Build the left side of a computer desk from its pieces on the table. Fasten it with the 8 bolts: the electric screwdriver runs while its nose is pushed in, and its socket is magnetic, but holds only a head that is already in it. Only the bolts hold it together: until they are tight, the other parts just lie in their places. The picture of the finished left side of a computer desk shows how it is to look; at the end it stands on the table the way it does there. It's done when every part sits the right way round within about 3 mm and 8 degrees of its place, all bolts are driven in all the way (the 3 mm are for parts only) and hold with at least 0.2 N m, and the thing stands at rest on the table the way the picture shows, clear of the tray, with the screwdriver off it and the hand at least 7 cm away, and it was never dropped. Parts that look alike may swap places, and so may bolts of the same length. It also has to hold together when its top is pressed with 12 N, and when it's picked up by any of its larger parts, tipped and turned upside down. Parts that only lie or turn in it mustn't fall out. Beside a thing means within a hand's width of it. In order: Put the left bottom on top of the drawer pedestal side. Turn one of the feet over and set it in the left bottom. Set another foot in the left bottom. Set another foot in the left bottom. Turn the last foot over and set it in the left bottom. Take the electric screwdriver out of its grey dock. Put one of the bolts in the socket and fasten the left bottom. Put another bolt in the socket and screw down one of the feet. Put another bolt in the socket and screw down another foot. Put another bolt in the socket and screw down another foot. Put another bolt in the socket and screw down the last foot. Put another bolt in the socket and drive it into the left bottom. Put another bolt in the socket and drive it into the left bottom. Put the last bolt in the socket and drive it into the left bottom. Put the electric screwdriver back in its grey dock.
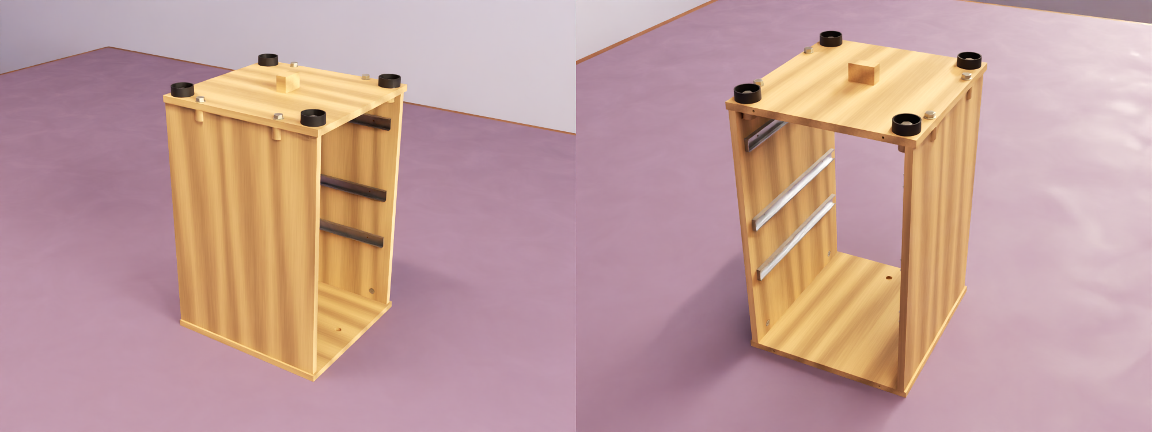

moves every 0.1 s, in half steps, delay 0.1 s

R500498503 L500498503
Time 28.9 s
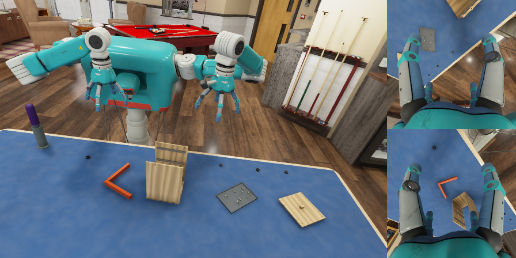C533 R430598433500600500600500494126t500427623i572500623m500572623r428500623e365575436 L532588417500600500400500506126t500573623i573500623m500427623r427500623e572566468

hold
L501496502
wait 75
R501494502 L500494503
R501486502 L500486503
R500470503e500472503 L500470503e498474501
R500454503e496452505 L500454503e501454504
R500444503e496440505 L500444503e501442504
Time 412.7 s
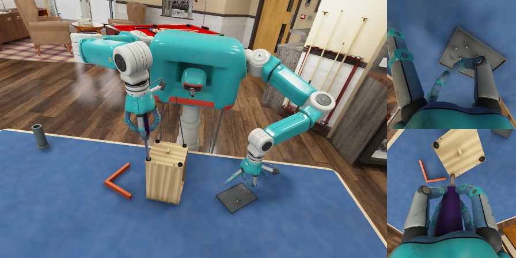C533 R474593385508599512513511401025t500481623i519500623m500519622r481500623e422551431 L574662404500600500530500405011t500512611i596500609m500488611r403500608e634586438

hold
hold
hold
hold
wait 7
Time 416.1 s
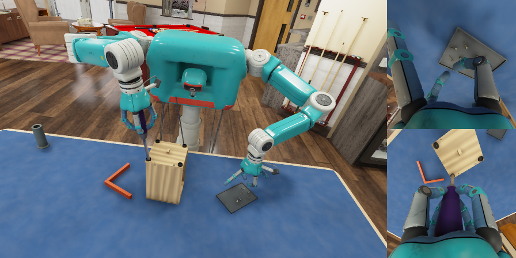C533 R471592385516598509513507401025t500481623i519500623m500519622r481500623e416552433 L574662404500600500530500405011t500512611i596500609m500488611r403500608e634586438

R458512496503500466500
R459514494506500467500
R464512494505500472500
R475508496503500480500r530500481e476516515
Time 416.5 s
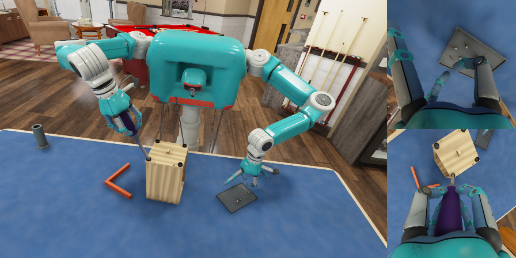C533 R463594384539591513514507401025t500481623i519500623m500519622r481500623e405559437 L574662404500600500530500405011t500512611i596500609m500488611r403500608e634586438

R487500499502500489500
R494492502
R496482501
R494470502497498500500
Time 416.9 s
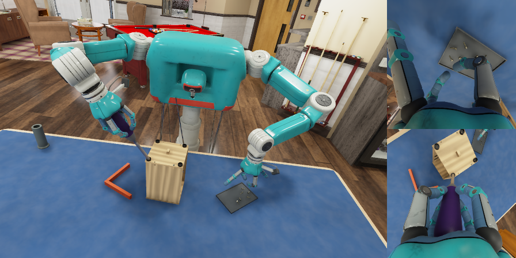C533 R460595384546588514515508401025t500481623i519500623m500519622r481500623e402561439 L574662404500600500530500405011t500512611i596500609m500488611r403500608e634586438

R500460503490486497500
R507456507483474493500
R530462515469456488500
R553474523456440482500
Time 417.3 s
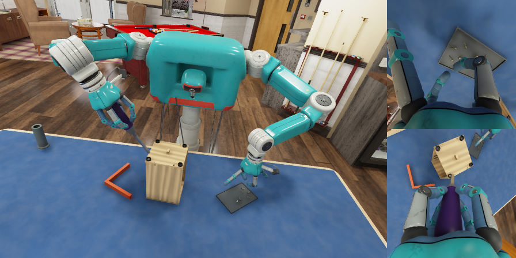C533 R462587385548587511534493406025t500481623i519500623m500519622r481500623e402559439 L574662404500600500530500405011t500512611i596500609m500488611r403500608e634586438

R571486531448430483500
R579492532446430482500
R586496532444428483500e511522495
R586498532441428486500
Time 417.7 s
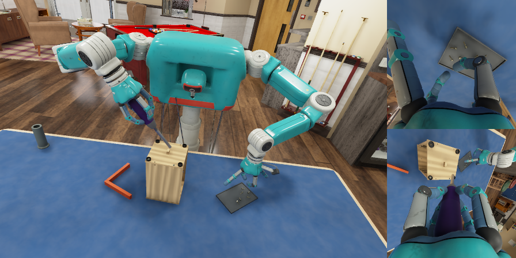C533 R479586391555583504571455446025t500481623i519500623m500519622r481500623e403564439 L574662404500600500530500405011t500512611i596500609m500488611r403500608e634586438

R584500529439430487500
R581512528439432490500
R577522526437432491500
R570534526437434491500
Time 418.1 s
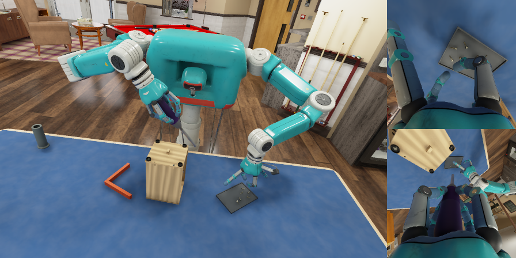C533 R497588396562579497578439512025t500481623i519500623m500519622r481500623e408571436 L574663404500600500530500405011t500512611i596500609m500488611r403500608e633585438

R563542527438438492500
R556542524439444494500
R544534518453458496500e510530500
R529522514469472498500
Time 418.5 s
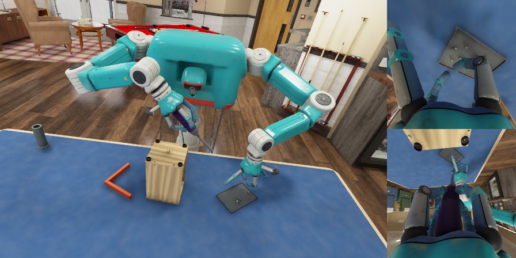C533 R510598400568573491560453565025t500481623i519500623m500519622r481500623e412580436 L574662404500600500530500405011t500512611i596500609m500488611r403500608e633585438

R514508510483486500500
hold
R498496501500500500500
hold
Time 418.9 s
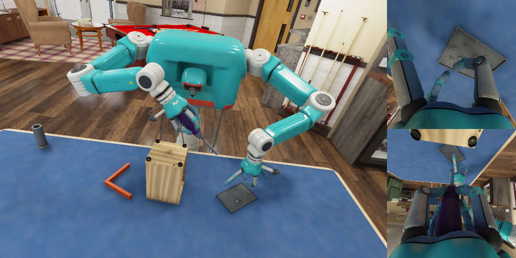C533 R512600401568572490555458572025t500481623i519500623m500519622r481500623e413581436 L574662404500600500530500405011t500512611i596500609m500488611r403500608e633585438

Rt500519490
R501494502
hold
hold
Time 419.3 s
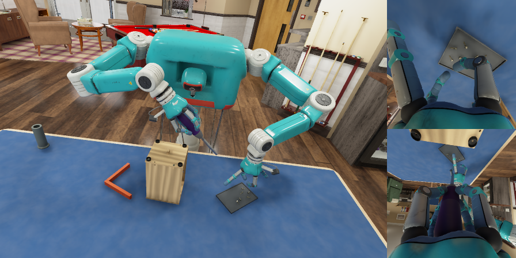C533 R512600401568572490555457572025t500481623i519500623m500519622r481500623e413581436 L574662404500600500530500405011t500512611i596500609m500488611r403500608e633585438

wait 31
Rr531500480
hold
hold
Rm499473484
Rm499473484
hold
L500500503
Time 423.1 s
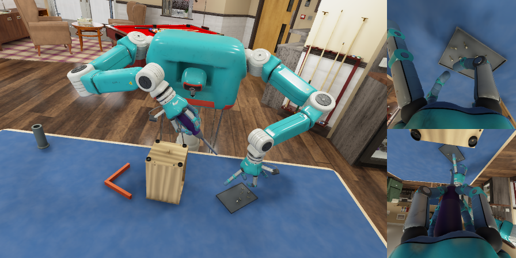C533 R512600401568572490555457572025t500481623i519500623m500519622r481500623e413581436 L574662404500600500530500405011t500512611i596500609m500488611r403500608e633585438

L500510503
L500522503
L500536503
L500540503500502500500
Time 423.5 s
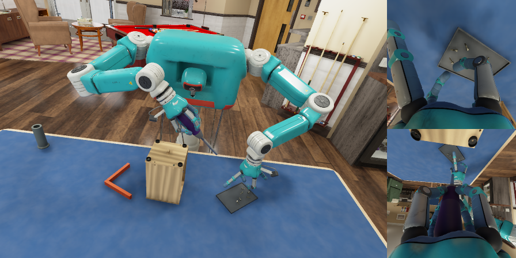C533 R512600401568572490555457572025t500481623i519500623m500519622r481500623e413581436 L574668404500600500530500405011t500512611i596500609m500488611r403500608e632589438

L501534502
L501524502
L500514503
L500506503
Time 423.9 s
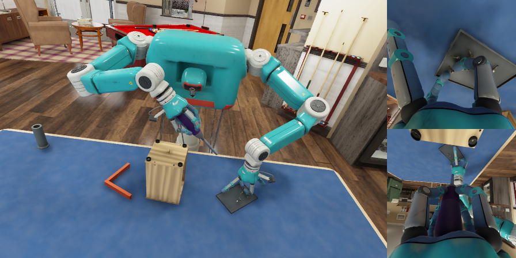C533 R512600401568572490555457572025t500481623i519500623m500519622r481500623e413581436 L574674404500600500529500404011t500512611i596500609m500488611r403500608e631592439

hold
Lr499500499
hold
Lm500499500r499500499
Lr501500501
hold
L501498502t500501500
Lt500500501
Lt500495501m500504501
L500498503t500495500
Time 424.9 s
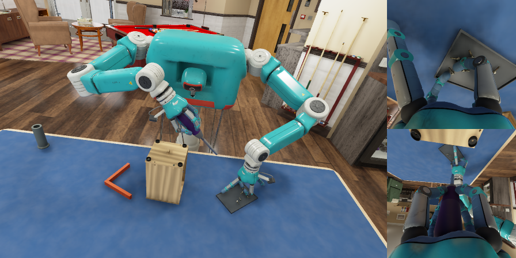C533 R512600401568572490555457572025t500481623i519500623m500519622r481500623e413581436 L574674404500600500529500404011t500513611i596500609m500488611r403500608e631592439

Lt500495500m500505500
Lt500495500m500505500
Lt500495500m500505500
Lm500505500
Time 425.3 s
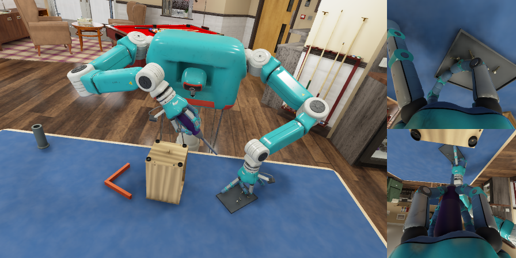C533 R512600401568572490555457572025t500481623i519500623m500519622r481500623e413581436 L574674404500600500529500404000t500505611i596500609m500493611r403500608e631592439

Rm499473484 Lt500499499m500502498r501500501
Rm499473484 Lt500498497i497500502m500505495r504500503
Rm499473484 Li495500505r506500505
Rm499473484 Lt500496497m500506496
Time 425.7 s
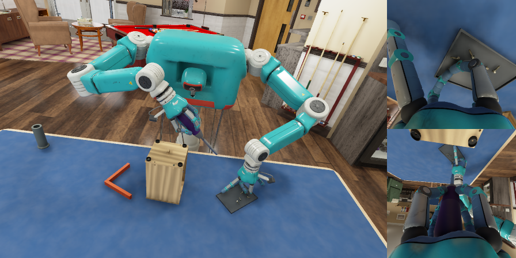C533 R512600401568572490555457572025t500481623i519500623m500519622r481500623e413581436 L574674404500600500529500404000t500505611i595500609m500494611r404500609e631592439

Rm499473484 Lt500496498i495500504m500506497
Rm499473484 Li495500504r505500504
Rm499473484 Li495500504r505500504
Rm499473484 Li495500504r505500504
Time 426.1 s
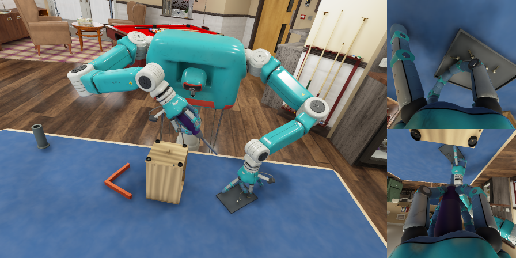C533 R512600401568572490555457572025t500481623i519500623m500519622r481500623e413581436 L573674404500600500529500404000t500505611i589500614m500494611r406500610e631592439

Rm499473484 Li497500502r505500504
Rm499473484 Li498500501
Rm499473484 Lr505500504
Ri471500483m499473484 Lr505500504
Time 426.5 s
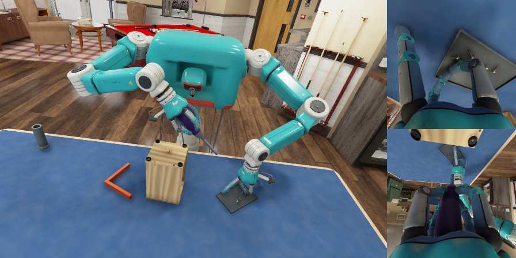C533 R512600401568572490555457572025t500481623i519500623m500519622r481500623e413581436 L574674404500600500529500404000t500505611i587500616m500494611r407500611e631592439

Rm499473484 Lt500496497r505500504
Rm499473484 L500500503r505500504
Ri471500482m499473484 Lr505500504
Rm499473484 Lr505500504
Rm499473484
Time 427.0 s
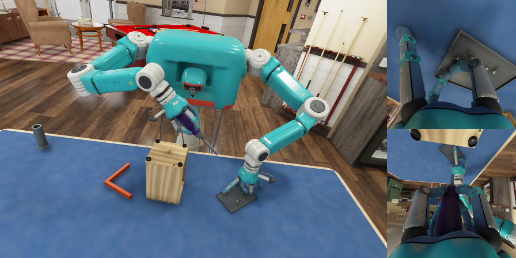C533 R512600401568572490555457572025t500481623i519500623m500519622r481500623e413581436 L574674404500600500530500405000t500505611i586500616m500494611r409500613e631592439

Rm499473484
Rm499473484
Rm499473484
Rm499473484
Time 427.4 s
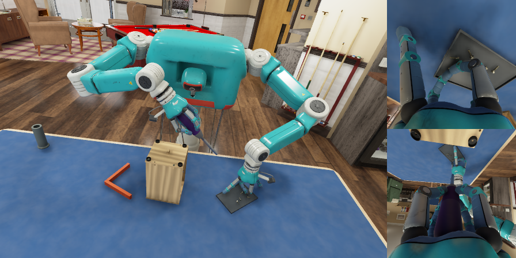C533 R512600401568572490555457572025t500481623i519500623m500519622r481500623e413581436 L574674404500600500530500405000t500504611i586500617m500494611r410500614e631592439

Rm499473484
Rm499473484 L501500504
Rm499473484 L501496504
Rm499473484 L500488503501502502500
